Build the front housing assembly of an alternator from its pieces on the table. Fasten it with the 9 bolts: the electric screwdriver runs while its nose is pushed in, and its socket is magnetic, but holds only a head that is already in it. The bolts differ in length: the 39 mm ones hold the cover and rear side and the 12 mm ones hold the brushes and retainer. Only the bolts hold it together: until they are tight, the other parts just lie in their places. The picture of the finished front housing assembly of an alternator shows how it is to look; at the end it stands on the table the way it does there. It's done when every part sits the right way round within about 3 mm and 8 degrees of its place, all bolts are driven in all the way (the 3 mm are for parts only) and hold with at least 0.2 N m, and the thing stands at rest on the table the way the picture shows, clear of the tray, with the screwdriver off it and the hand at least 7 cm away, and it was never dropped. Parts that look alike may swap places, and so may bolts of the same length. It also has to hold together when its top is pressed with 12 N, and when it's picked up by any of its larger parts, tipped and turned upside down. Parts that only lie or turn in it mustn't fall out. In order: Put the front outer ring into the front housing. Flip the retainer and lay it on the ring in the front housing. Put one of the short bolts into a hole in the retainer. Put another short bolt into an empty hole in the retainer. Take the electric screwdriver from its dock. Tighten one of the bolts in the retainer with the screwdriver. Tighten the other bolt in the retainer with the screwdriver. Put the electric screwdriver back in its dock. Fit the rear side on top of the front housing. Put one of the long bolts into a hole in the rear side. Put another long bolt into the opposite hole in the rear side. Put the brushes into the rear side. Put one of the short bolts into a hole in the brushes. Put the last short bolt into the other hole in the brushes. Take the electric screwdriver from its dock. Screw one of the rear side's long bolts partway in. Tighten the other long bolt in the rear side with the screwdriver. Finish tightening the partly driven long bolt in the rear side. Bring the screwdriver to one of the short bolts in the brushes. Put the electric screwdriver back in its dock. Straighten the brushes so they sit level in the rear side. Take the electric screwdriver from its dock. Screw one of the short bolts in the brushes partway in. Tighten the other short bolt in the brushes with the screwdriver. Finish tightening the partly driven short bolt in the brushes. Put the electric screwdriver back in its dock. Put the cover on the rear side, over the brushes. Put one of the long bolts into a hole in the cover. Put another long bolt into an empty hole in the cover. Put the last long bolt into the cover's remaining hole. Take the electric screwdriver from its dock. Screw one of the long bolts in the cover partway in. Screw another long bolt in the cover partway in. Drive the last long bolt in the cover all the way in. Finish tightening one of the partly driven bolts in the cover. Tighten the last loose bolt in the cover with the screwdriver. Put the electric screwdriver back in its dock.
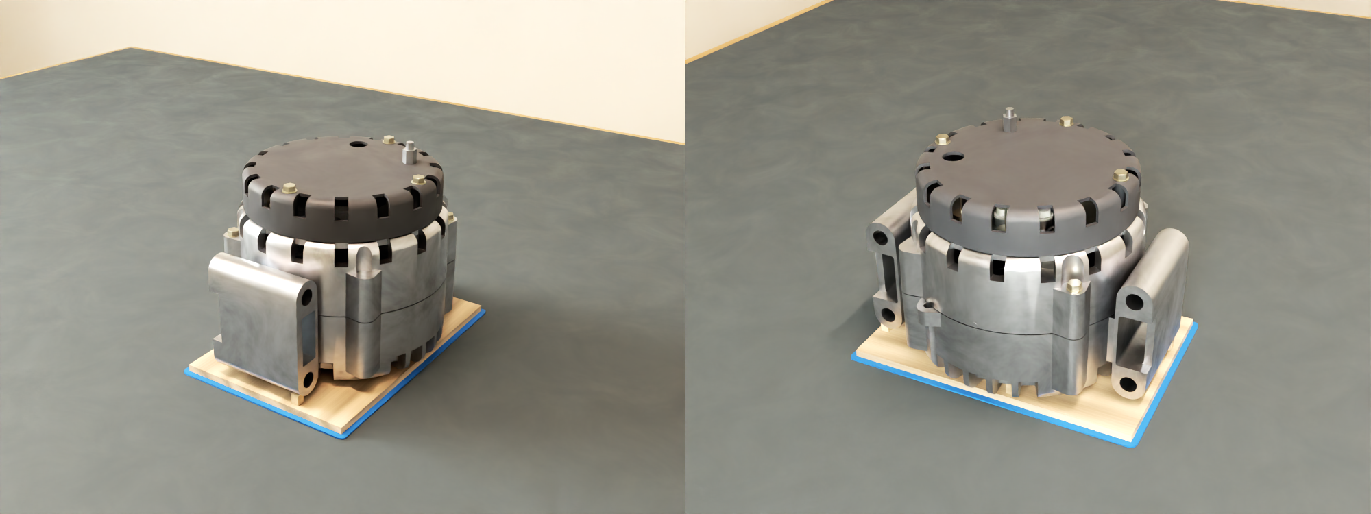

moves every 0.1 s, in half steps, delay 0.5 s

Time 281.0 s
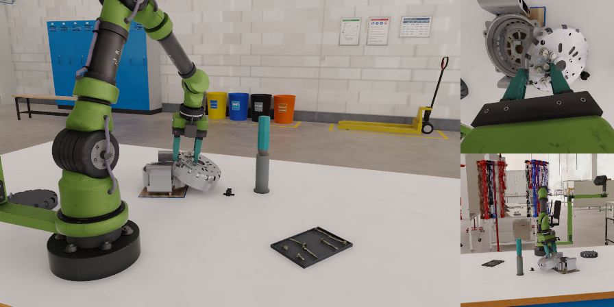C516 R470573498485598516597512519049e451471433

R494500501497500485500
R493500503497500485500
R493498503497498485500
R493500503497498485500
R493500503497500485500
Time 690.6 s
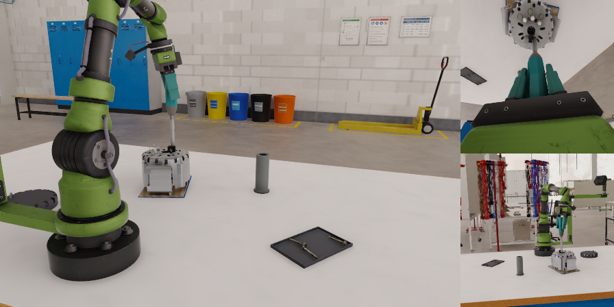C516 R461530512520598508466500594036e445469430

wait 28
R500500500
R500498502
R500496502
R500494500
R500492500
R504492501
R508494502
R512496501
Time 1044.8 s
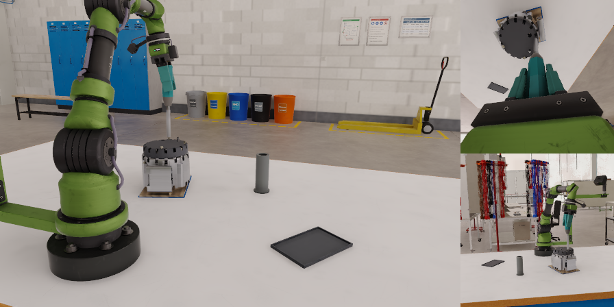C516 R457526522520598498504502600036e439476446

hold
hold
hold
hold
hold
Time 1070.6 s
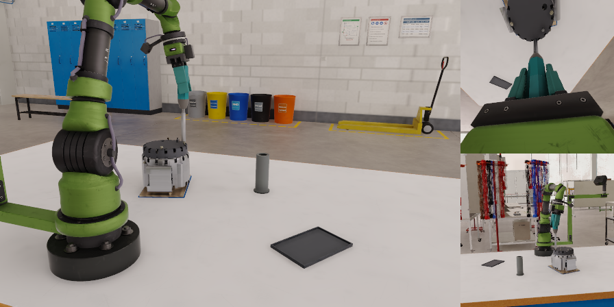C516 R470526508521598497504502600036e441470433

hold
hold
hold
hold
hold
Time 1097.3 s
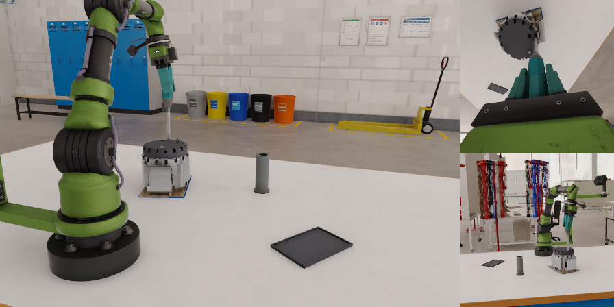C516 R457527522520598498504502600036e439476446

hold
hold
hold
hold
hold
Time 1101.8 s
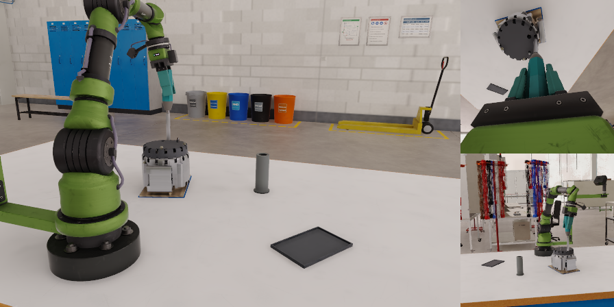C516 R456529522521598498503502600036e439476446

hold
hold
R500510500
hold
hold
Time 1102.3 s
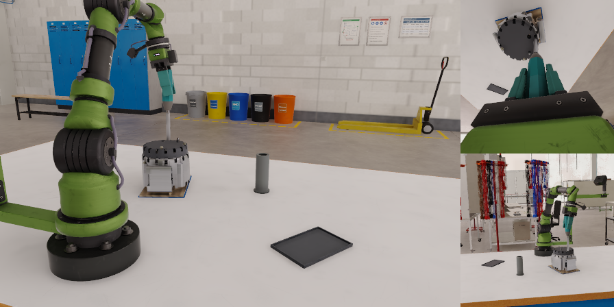C516 R456529522521598498504502600036e439476446

hold
hold
hold
hold
hold
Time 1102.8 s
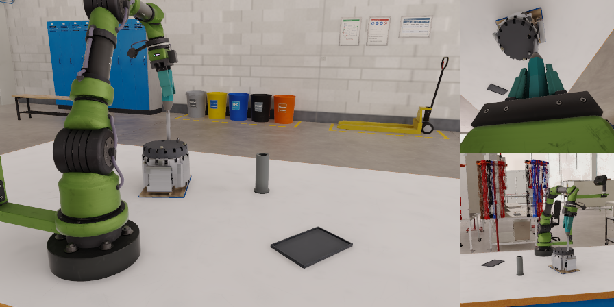C516 R456529522521598498504502600036e439476446

hold
R500512500
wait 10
R500514498
hold
hold
hold
hold
hold
hold
hold
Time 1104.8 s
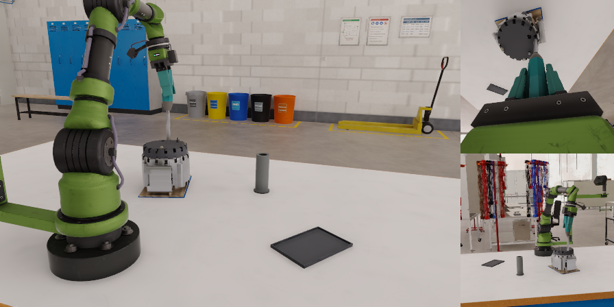C516 R456529522521598498503501600036e439476446

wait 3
R502506500
R502500500
R502494498
R500490498
R500486498
R500480498
R500480498
R500482500
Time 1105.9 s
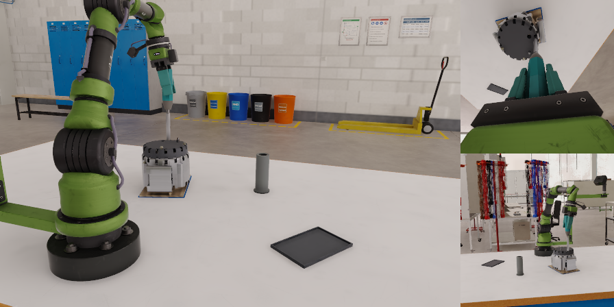C516 R457528522520598498503502600036e439476446

R500480502
R498482502
R500482500
R500482500
hold
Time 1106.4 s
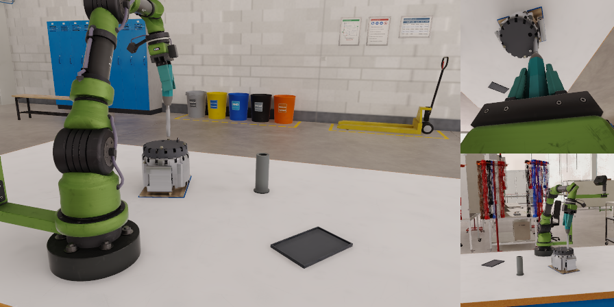C516 R457525522520598497504502600036e438476446

hold
hold
hold
hold
hold
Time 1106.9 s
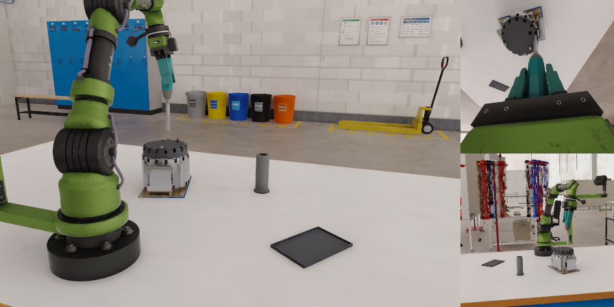C516 R456520522520598497504502600036e438476447

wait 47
R500508500
R500518500
R500522500
R500520500
R498516500
R498508500
R500502500
hold
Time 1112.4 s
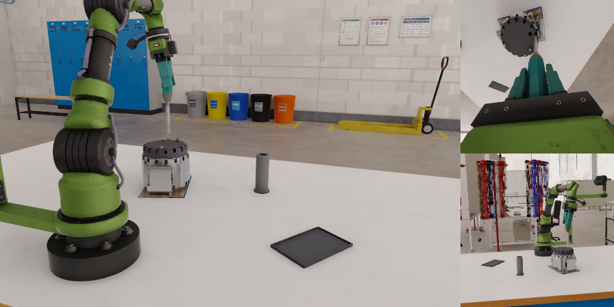C516 R457523522521598497504502600036e438476447

hold
hold
hold
hold
R500500500
R500502500
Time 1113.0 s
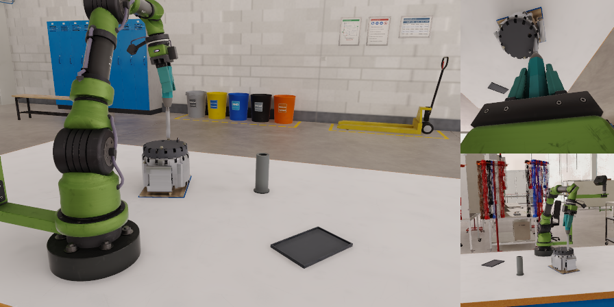C516 R456527522520598497504502600036e438476446

R500504500
hold
R500502500
R500504502
R500504500
R500504500
R500504500
R500506500
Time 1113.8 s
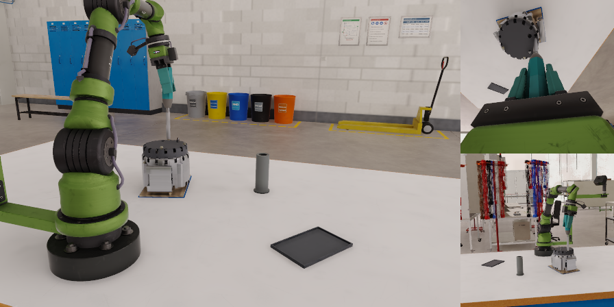C516 R457527522521598497504502600036e438476446

R498508500
R498510500
R500510500
R500510500
hold
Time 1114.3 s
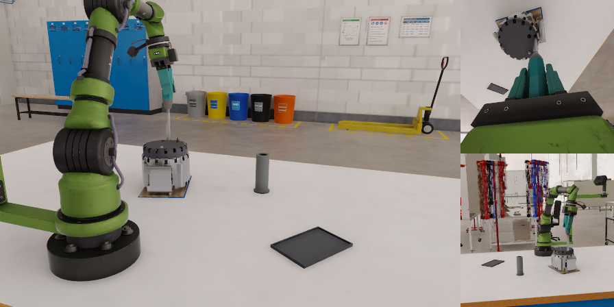C516 R456528522520598497504502600036e438476446

hold
hold
hold
hold
hold
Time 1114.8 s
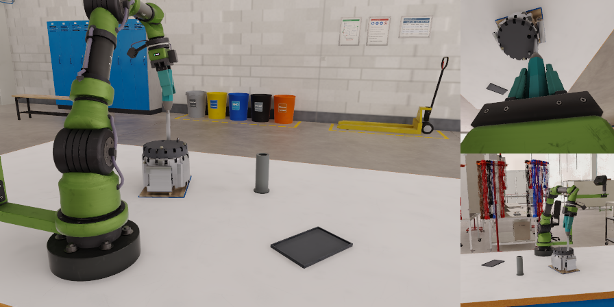C516 R456529522521598497503502600036e438476446

hold
hold
hold
hold
hold
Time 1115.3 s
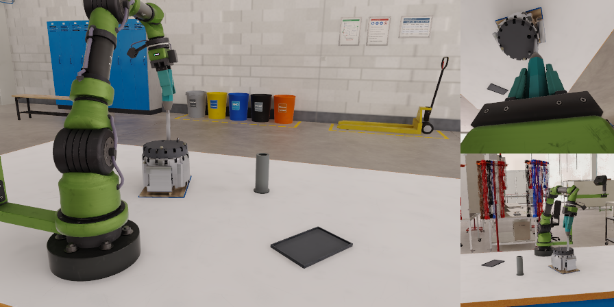C516 R456529522521598497504502600036e438476446

R500502500
R500490500
R499480496
R499470487
R498472463
R498488436
R498496420
R497498413
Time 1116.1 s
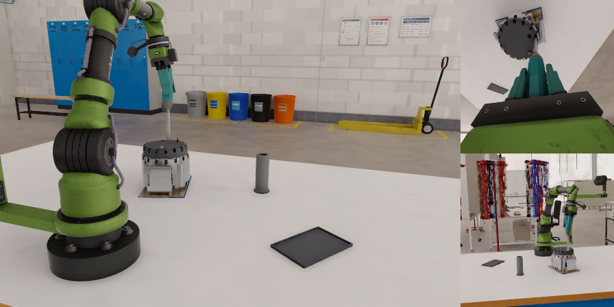C516 R456528522521598497504502600036e438476446

R497498425
R498502446
R497502469
R499500487
hold
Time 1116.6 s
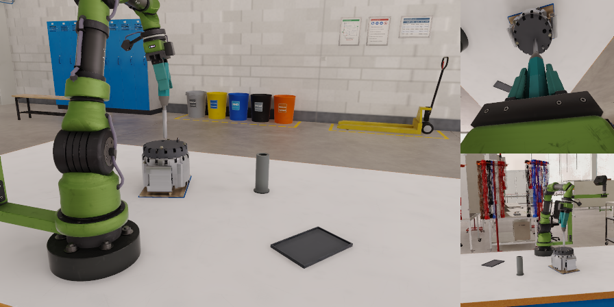C516 R456524507521598498503502600036e438470434

hold
hold
hold
hold
hold
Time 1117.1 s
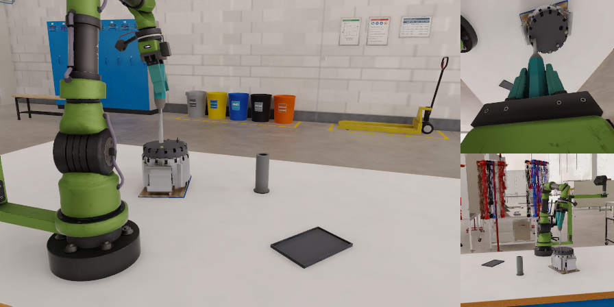C516 R456525497521598497504502600036e437467421

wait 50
R501498496
R502500490
R503500486
R503502486
R502502490
R499504494
hold
hold
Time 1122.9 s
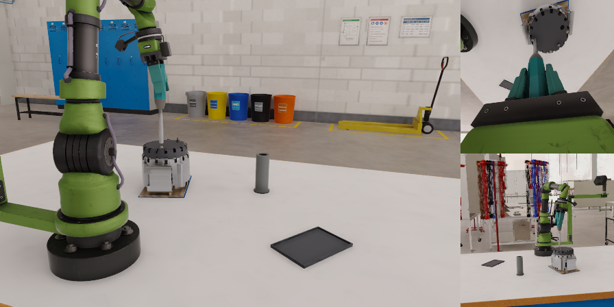C516 R456525496521598497504502600036e437467420

R500498500
hold
hold
hold
R500500500
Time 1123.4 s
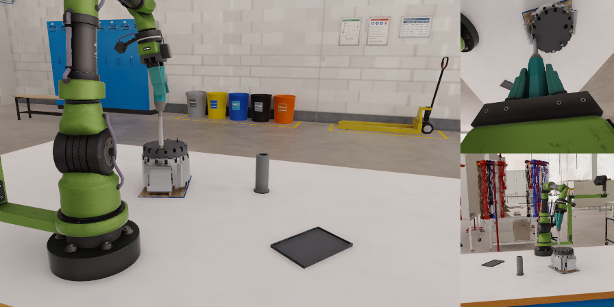C516 R456526494521598497504502600036e437466418

R500502500
R500502500
R500504500
R500504500
R500504500
hold
R500502500
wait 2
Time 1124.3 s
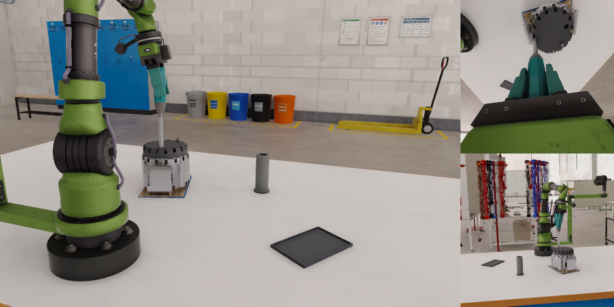C516 R456527494521598497504502600036e437466418

hold
hold
hold
hold
hold
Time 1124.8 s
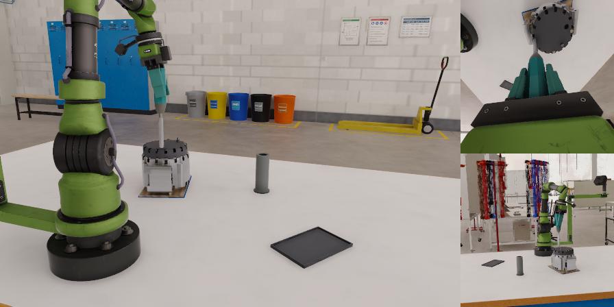C516 R456527494521598497504502600036e437466418

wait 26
R498506500
R500508500
R500510500
hold
R500508500
hold
R500508500
hold
hold
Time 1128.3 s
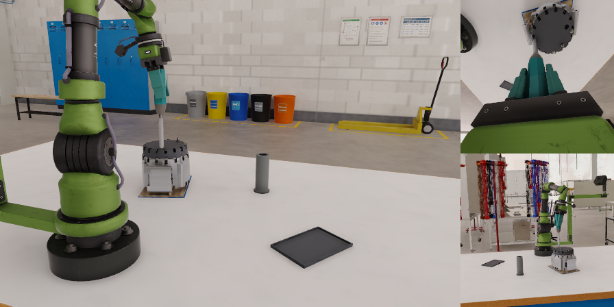C516 R456528494521598497503502600036e437466418

R500508500
hold
hold
hold
R500508500
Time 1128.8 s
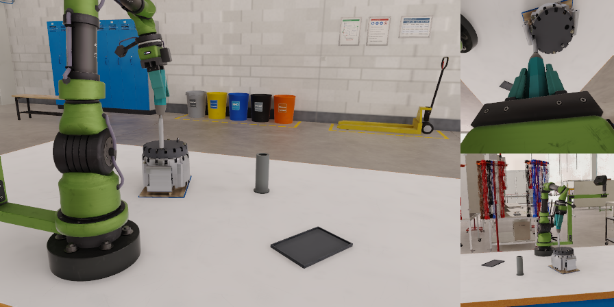C516 R456528494521598497503502600036e437466418

hold
R500508500
hold
R500508500
hold
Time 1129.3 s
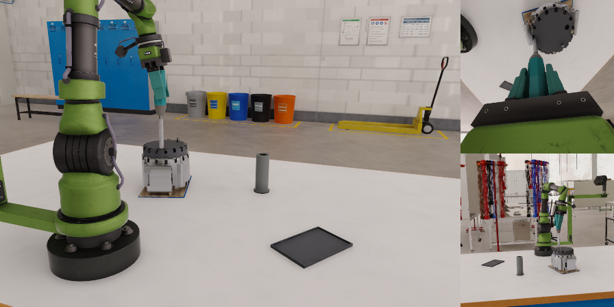C516 R456529494521598497503502600036e437466418

R500508500
hold
R500510500
hold
hold
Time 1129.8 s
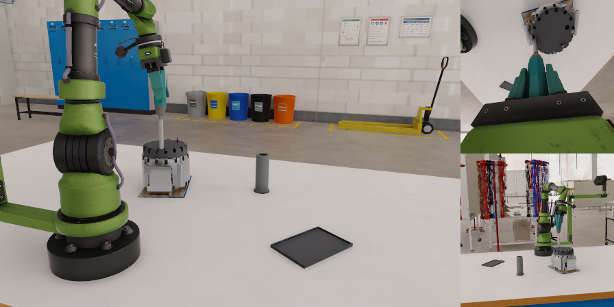C516 R456529494521598497503502600036e437466418

hold
hold
hold
R500508500
hold
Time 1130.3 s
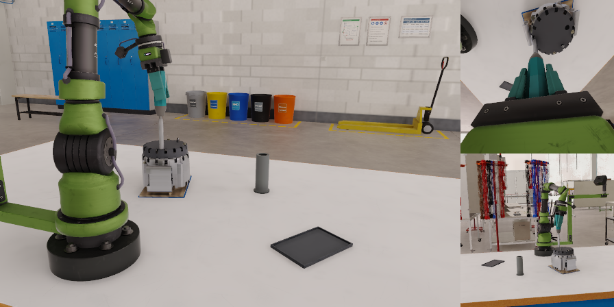C516 R456529494521598497503502600036e437466418

hold
hold
hold
hold
hold
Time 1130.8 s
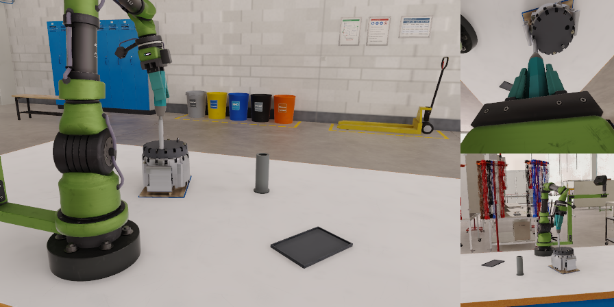C516 R456529494521598497503502600036e437466418

hold
hold
hold
hold
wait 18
R500502500
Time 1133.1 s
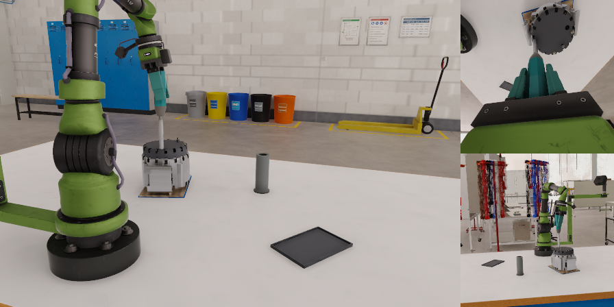C516 R456529494521598497503502600036e437466418

R500492500
R499484504
R501478506
R501474525
R501486549
R499496567
R499498578
R498498580
R502500574
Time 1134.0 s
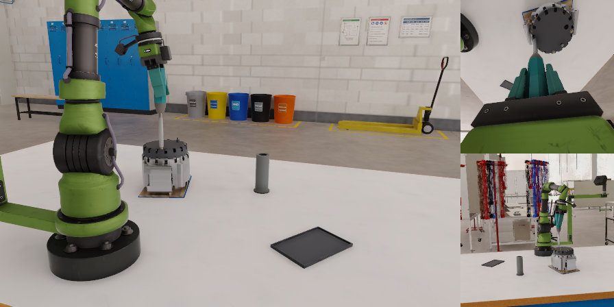C516 R456526494521598497504503600036e437466419

R502502562
R500502543
R499502524
R500500510
hold
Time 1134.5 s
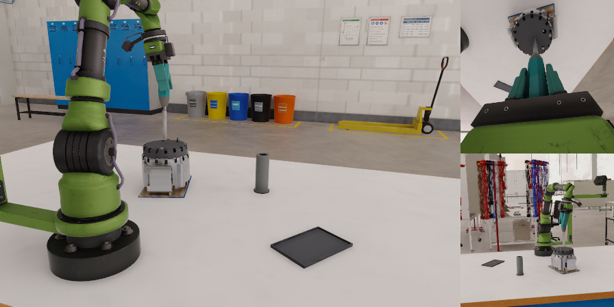C516 R456525512520598497504503600036e438471437

hold
hold
hold
hold
hold
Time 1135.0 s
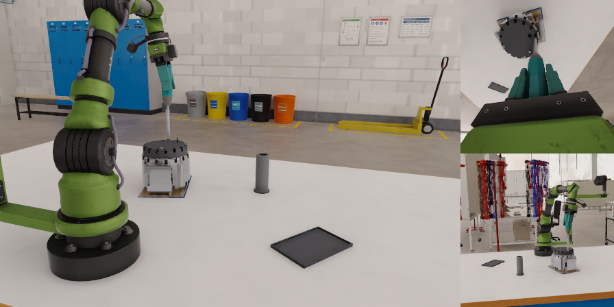C516 R456525522520598497504502600036e438476447

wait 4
R500500500
R500502500
R502504500
R502504500
hold
R500500498
hold
hold
hold
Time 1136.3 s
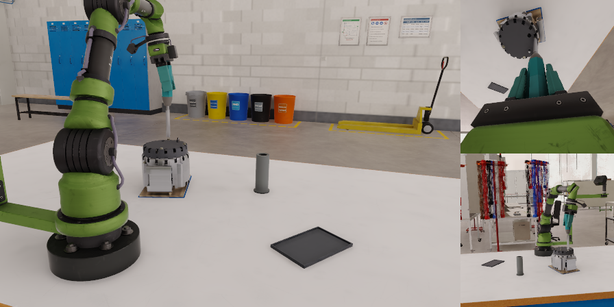C516 R456526522521598497504502600036e438476447

hold
R500502500
R500504500
R500504500
hold
R500502500
R500504500
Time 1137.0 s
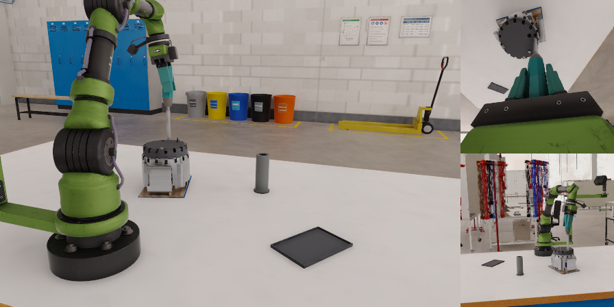C516 R457527522521598497504502600036e438476447

R500506500
R498508500
R498510500
R498510500
R500510500
R500510500
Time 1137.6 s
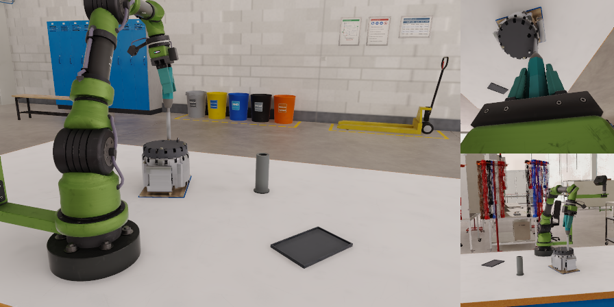C516 R457527522520598497504502600036e438476447

R502510500
R502510500
hold
hold
hold
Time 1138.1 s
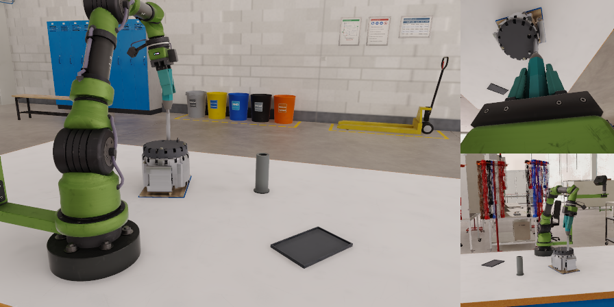C516 R456529522520598497503502600036e438476446

hold
hold
hold
hold
hold
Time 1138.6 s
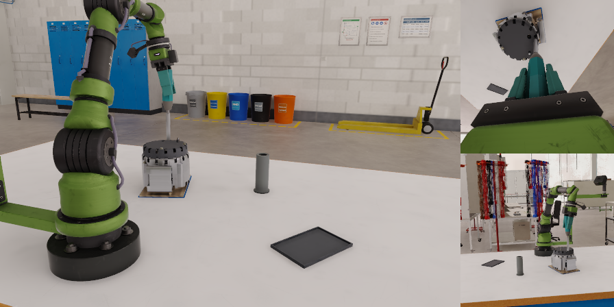C516 R457529522520598497503502600036e438476446

hold
hold
hold
R500500500
R500488500
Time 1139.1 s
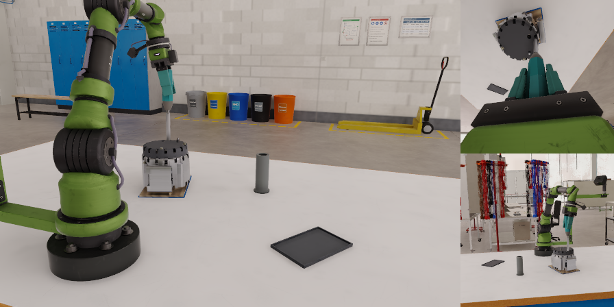C516 R456529522520598497503502600036e438476446

R500478500
R503466497
R516470485
R531480470
R545490457
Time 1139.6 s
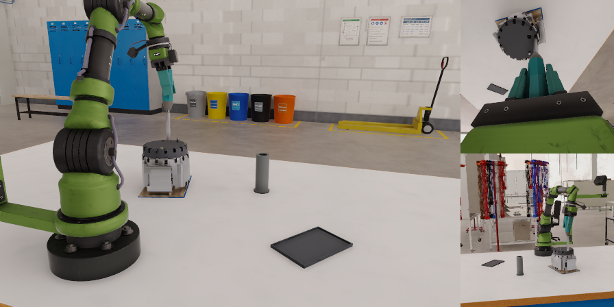C516 R456529522520598497503502600036e438476446

R552494450
R548498453
R537502463
R523510479
R508516492
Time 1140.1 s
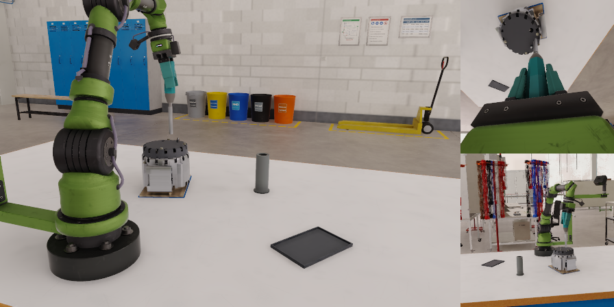C516 R460523519520598497504502600036e439474444

R500512498
hold
hold
hold
hold
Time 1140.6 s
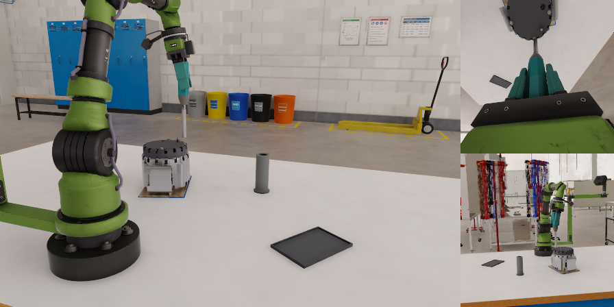C516 R471524508520598497503502600036e441470434

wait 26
R500500500
R500502498
R500504498
R500506498
hold
hold
hold
